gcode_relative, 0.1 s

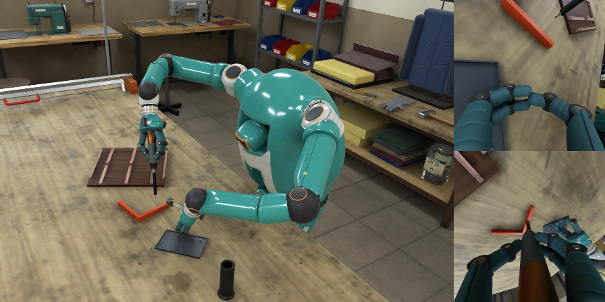R 454 -164 180, 18 49 -85, -54 77 33, 19, tips 0 -18 144, 12 16 145, -12 19 146. L 433 53 34, -17 -62 -77, -72 -46 52, 0, tips 0 7 129, 12 -5 131, -12 -5 130. Base. Camera 951 1044 890, -49 -73 -47, -84 54 5

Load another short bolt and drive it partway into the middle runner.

T1 G91 G1 X8.7 Y-19.6 Z1.7 A-3.3 B2.0 C-8.0 S4.4
T2 G91 G1 X-0.2 Y21.8 Z0.2 A6.9 B-1.1 C-1.4 S4.0
T2 M100 (thumb) 0.0 4.1 0.0
T2 M100 (index) 0.0 -3.5 0.1
T2 M100 (middle) 0.0 -4.1 0.1
